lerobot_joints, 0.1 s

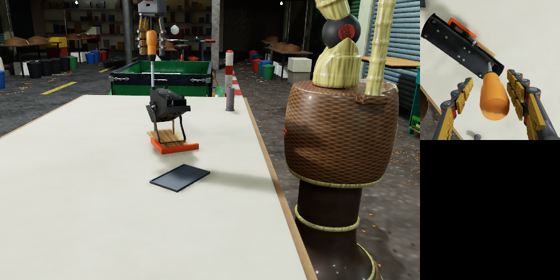R joints 0 24 16 74 2 64 114, 704 4 315, 1 2 -100, 91 -42 0, 66. Torso joints 215. Base. Camera 455 1289 400, 3 -95 -31, -100 -3 1
{"j1.pos": 0.3, "j2.pos": 24.4, "j3.pos": 16.4, "j4.pos": 73.8, "j5.pos": 1.5, "j6.pos": 64.1, "j7.pos": 114.2, "grip.pos": 50, "t1.pos": 214.6, "forward.pos": 0.0, "left.pos": 0.0, "turn_left.pos": 0.0}

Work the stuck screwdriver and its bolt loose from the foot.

{"j1.pos": 1.3, "j2.pos": 24.2, "j3.pos": 15.1, "j4.pos": 72.6, "j5.pos": 3.6, "j6.pos": 67.3, "j7.pos": 112.4, "grip.pos": 50, "t1.pos": 214.6, "forward.pos": -0.1, "left.pos": 0.0, "turn_left.pos": 0.0}
